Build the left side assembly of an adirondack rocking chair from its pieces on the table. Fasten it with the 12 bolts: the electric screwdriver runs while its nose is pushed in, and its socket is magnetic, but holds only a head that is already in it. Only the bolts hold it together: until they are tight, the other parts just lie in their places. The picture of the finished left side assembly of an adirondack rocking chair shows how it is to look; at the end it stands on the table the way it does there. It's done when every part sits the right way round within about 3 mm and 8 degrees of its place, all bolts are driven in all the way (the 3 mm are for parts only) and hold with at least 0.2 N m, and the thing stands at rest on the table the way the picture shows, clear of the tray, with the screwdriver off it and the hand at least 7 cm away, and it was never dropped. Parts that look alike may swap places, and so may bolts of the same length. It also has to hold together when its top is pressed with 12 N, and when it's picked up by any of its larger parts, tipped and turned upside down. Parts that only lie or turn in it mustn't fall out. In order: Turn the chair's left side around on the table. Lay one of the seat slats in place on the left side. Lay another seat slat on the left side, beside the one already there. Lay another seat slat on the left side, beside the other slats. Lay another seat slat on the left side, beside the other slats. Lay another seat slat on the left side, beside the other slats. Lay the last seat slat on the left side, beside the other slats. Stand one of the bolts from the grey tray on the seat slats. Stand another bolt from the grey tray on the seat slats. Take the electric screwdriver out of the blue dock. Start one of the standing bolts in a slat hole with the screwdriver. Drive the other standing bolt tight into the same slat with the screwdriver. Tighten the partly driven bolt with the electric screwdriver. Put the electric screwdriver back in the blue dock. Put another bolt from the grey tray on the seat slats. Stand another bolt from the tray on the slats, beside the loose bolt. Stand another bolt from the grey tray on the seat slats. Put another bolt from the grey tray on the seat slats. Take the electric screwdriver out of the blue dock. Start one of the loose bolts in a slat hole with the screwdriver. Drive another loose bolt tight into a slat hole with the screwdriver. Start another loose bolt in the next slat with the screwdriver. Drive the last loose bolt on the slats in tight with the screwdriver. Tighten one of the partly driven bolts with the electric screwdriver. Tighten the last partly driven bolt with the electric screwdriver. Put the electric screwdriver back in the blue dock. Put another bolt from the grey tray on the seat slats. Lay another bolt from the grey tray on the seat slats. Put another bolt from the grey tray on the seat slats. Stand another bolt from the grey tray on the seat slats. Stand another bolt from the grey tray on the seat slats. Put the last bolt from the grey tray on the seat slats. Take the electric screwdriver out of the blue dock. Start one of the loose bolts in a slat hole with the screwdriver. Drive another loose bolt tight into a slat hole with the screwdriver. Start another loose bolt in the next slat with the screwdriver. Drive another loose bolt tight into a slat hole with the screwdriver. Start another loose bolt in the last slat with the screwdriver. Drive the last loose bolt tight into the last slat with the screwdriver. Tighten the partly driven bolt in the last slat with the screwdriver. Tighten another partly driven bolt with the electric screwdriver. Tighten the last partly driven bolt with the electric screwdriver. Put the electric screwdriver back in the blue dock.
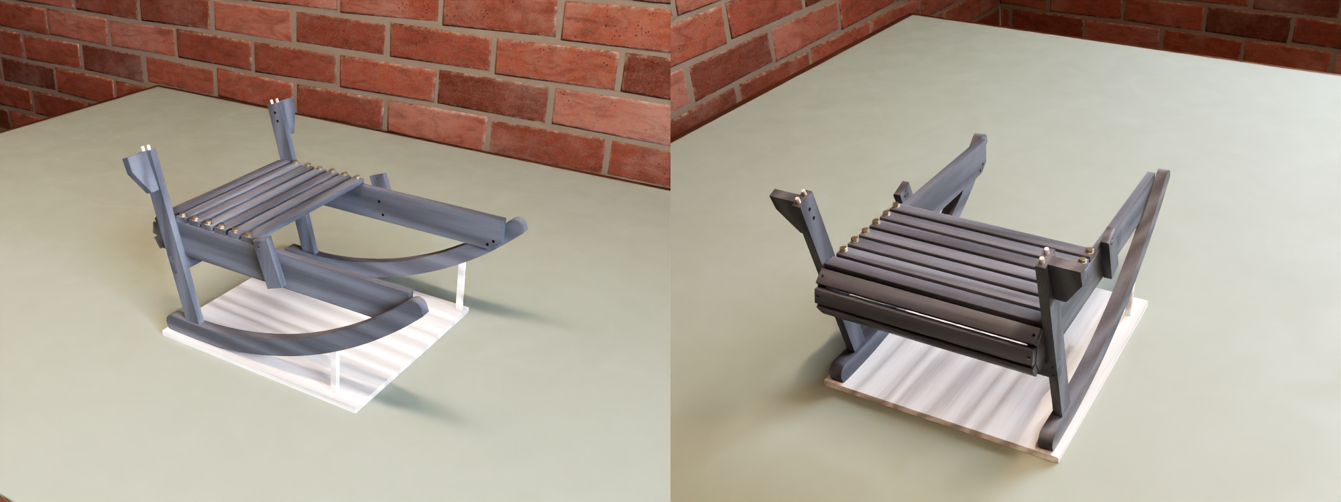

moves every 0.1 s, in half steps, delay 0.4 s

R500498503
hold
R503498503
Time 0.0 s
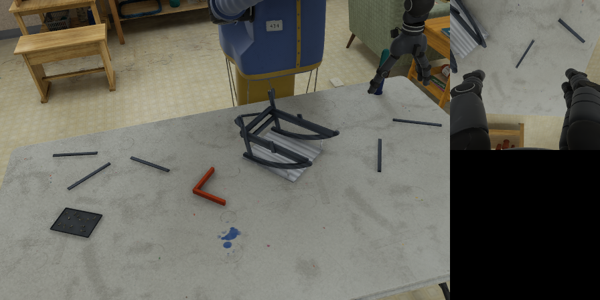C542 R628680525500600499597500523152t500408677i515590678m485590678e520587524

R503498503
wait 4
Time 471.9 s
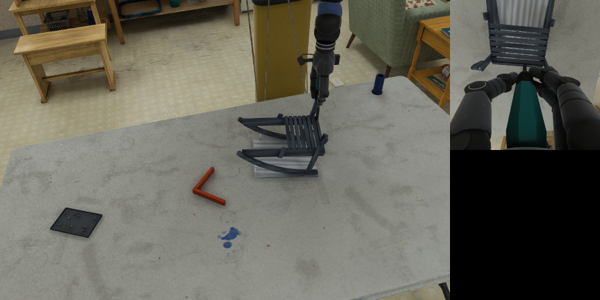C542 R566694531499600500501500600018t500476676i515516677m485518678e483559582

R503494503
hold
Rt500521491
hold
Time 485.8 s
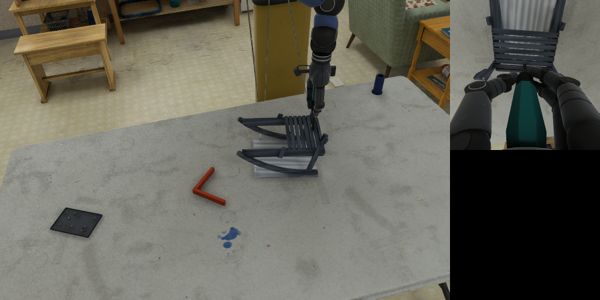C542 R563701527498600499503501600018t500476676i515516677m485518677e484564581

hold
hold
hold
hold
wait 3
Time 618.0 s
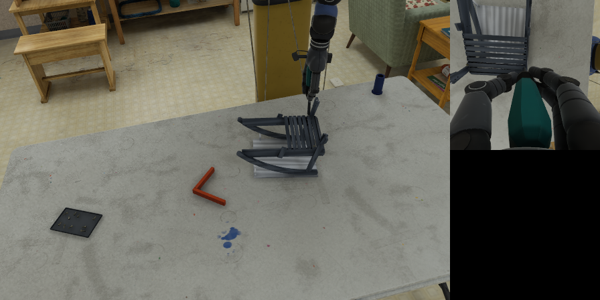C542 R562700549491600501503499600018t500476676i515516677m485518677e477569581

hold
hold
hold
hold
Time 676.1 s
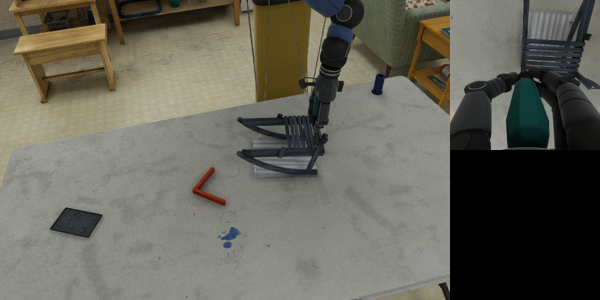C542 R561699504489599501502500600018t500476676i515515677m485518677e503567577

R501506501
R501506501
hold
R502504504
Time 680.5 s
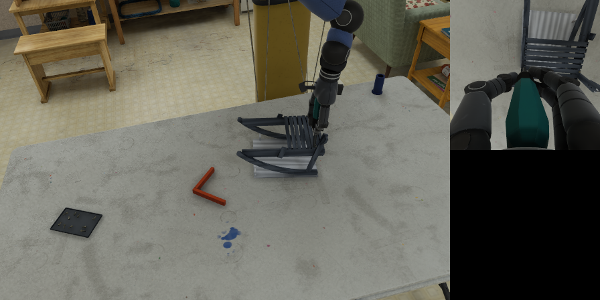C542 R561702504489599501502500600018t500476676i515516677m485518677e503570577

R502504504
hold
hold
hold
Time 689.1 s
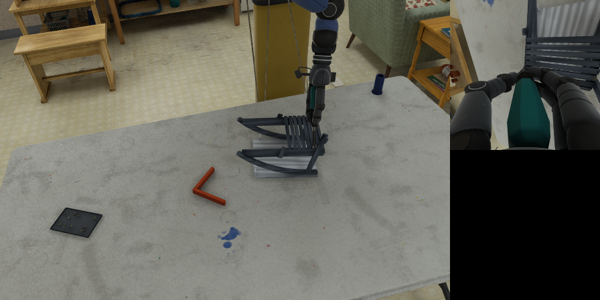C542 R561704515489590457502543590018t500476676i515516677m485518677e483569580

R507476515503500500500
R515470525503500500500
R525468538506500500500
R541474550507500501500
R553480564507500501500
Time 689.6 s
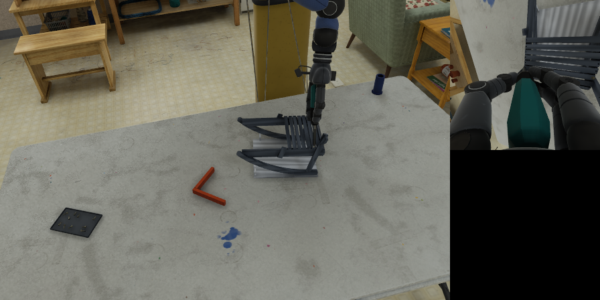C542 R561702516488590458502543590018t500476676i515516677m485518677e483568580

R561486575508500500500e546496492
R567488580508502500500
R570492586510502501500
R566496587510500501500e559504493
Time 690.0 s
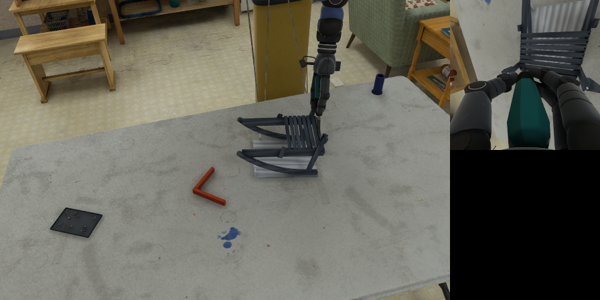C542 R567697523489591461502540592018t500476676i515516677m485518677e486565580

R567494586508500500500
R568494589510500501500
R568496589511500500500e568494498
R567496586511500500500e579470506
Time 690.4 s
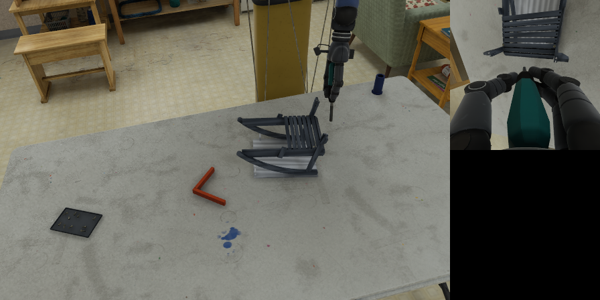C542 R581695540489594467503534594018t500476676i515516677m485518677e497563578

R566494584508500500500e578474508
R568492589508500500500m500483493
R568494589510500501500
R566500587511500500500e572502508
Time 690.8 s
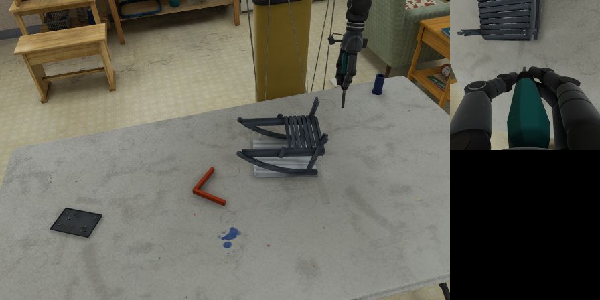C542 R596695558489596473503528596018t500476676i515516677m485518677e511562577

R566498584510500498500e581476519
R566498584508500500500e578480519
R566498584508500500500
R567498583510500498500
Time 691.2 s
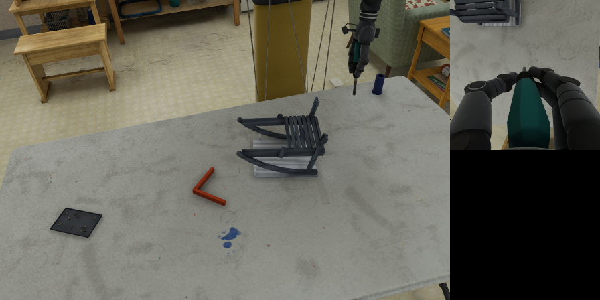C542 R611695577489597479503522598018t500476676i515516677m485518677e528560578

R565498583511500500500e563518512
R565496583510500501500
R566494584508500500500
R567496586508500500500e569508524
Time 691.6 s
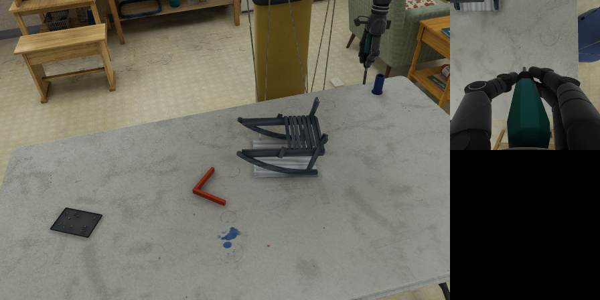C542 R623696593489598484503516599018t500476676i515516677m485518677e545557582

R562504580508500500500e575486535
R556512569508500500500e565494531
R541516553507500498500
R528518540507500498500
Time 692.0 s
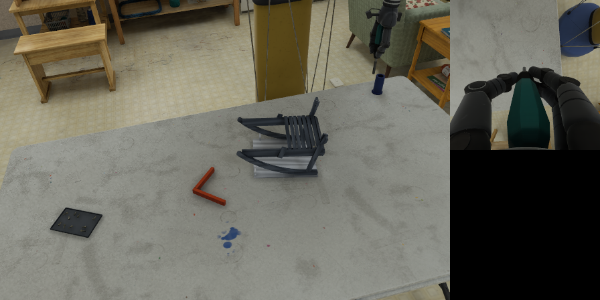C542 R640696613490599492503508600018t500476676i515516677m485518677e560560585

R516518524
R507516513504500498500
R503510506
hold
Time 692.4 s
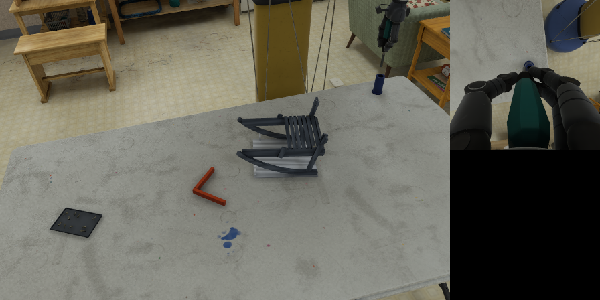C542 R652699628490599498503503600018t500476676i515516677m485518677e575560591

hold
hold
hold
hold
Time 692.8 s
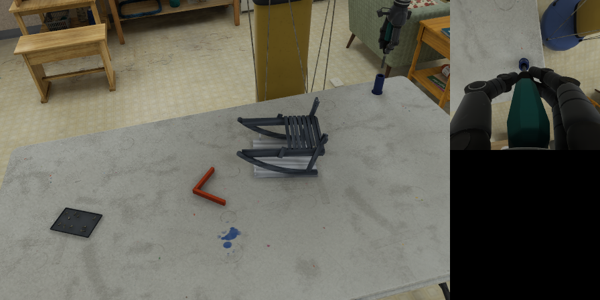C542 R654703631490600501503500600018t500476676i515516677m485518677e577565591

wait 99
R500500503
R499508501
R501520501
R501530501
R500540503e511526503
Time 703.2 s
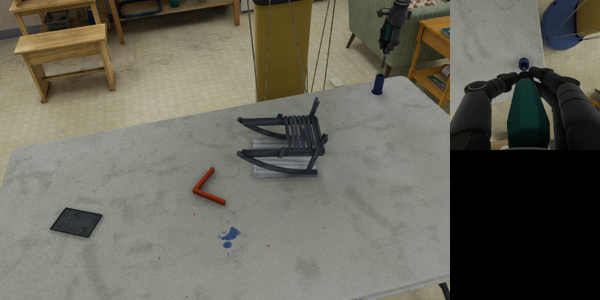C542 R654703631490600501503500600018t500476676i515516677m485518677e577565591

R500546503
R502548504
R500550503
R500546503
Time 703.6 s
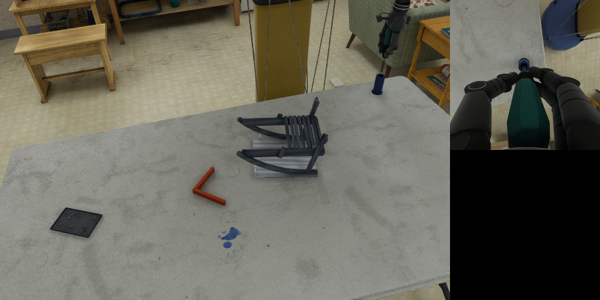C542 R655709631490600501503499600018t500476676i515516677m485518677e578568591

R500538503
R500528503
R500520503
R500518503
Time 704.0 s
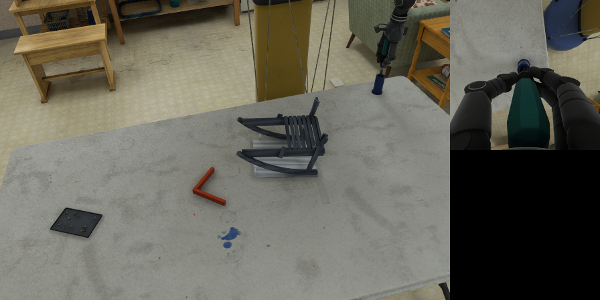C542 R655721631490600501503499600018t500476676i515516677m485518677e580576591

R500516503
R500514503
R499512501
R499510501e504506501
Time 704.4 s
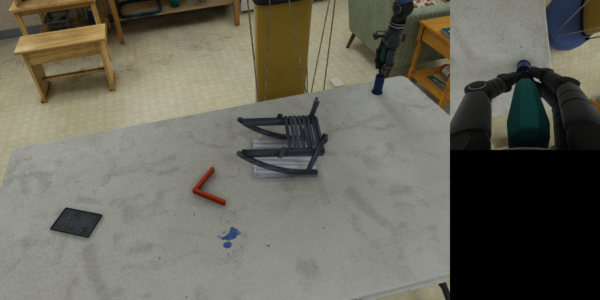C542 R655727631490600501503499600018t500476676i515516677m485518677e582582592

R499506501
hold
hold
hold
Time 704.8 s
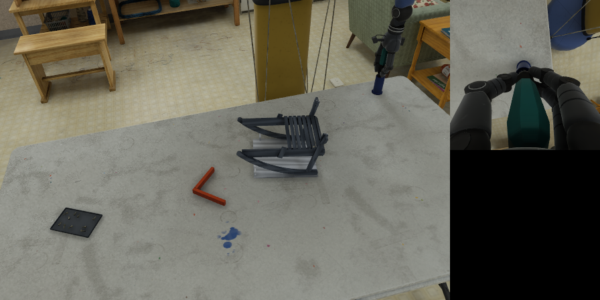C542 R654731631490600501503500600018t500476676i515516677m485518677e582585592

hold
hold
hold
R500498503t500511496i500492497m500491497
Rt500501500i500499500m500499500
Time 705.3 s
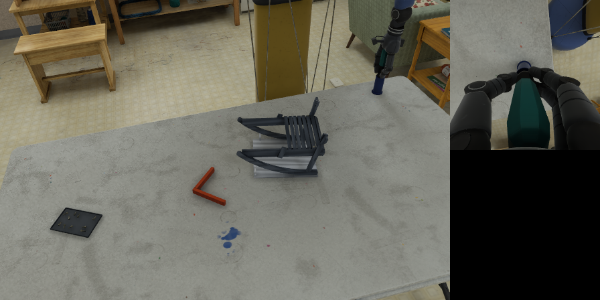C542 R654732631490600501503500600018t500476676i515516677m485517677e583585592

Rt500499500i500501500m500501500
Rt500498500i500503500m500503500
Rt500497500i500504500m500504500
Rt500493499i500512500m500510500
Rt500483499i500520500m500518500
Rt500480500i500524501m500522501
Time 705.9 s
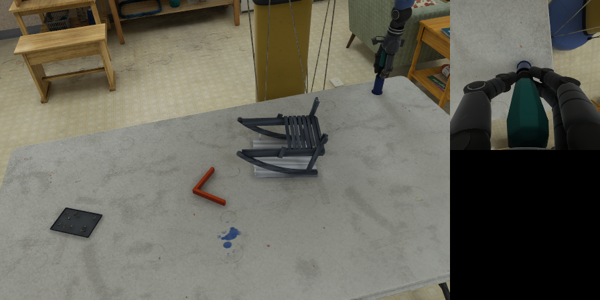C542 R655732631490600501503500600022t500473677i515517678m485519678e583585592

Rt500488500m500517500
hold
R500498503
hold
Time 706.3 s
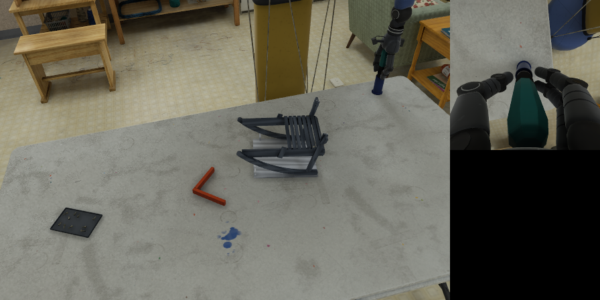C542 R654732631490600501503500600041t500465676i515528678m485529678e583585592

hold
hold
hold
hold
hold
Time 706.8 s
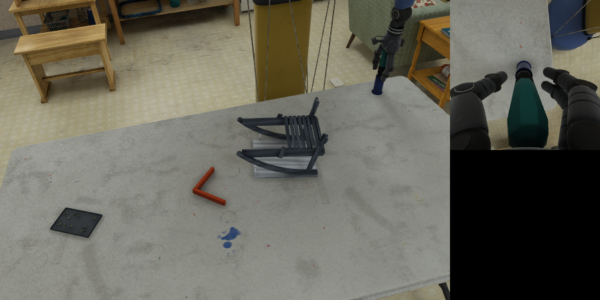C542 R654732631490600501503500600070t500453676i515545678m485546678e583585592

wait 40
R500496503
R500492503
R500484500
R500474500
R500462503
R500450503
R499438501
R499426501e490448499
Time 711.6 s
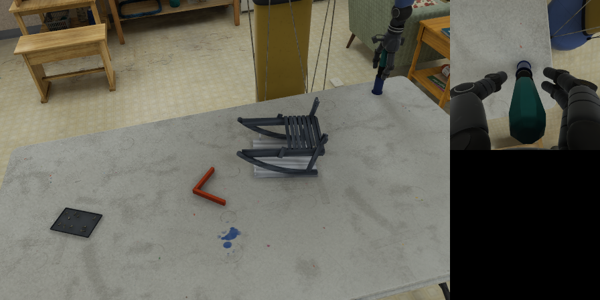C542 R654730631490600501503500600070t500453676i515545678m485546678e582584592

R499422501
R501422501
R503432500
R503440503
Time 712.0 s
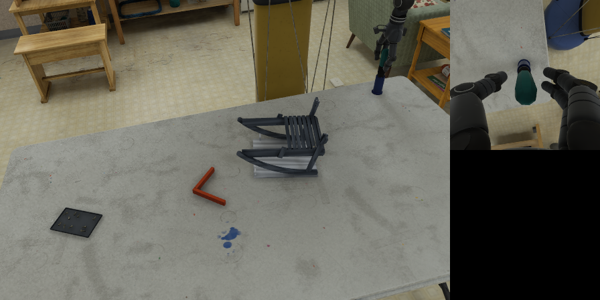C542 R654718631491600501503500600070t500453676i515545678m485546678e580577591

R503456503
R503472503
R500486503
Re502492504
